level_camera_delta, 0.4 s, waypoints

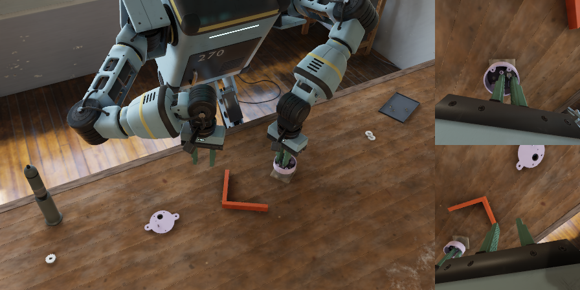R -32 835 752, 0 100 0, -99 0 15, 36. L 207 914 827, -2 100 1, -71 -2 71, 14. Base. Camera 1727, 1 72 70, 100 -1 0

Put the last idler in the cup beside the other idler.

R500500500 L500475500
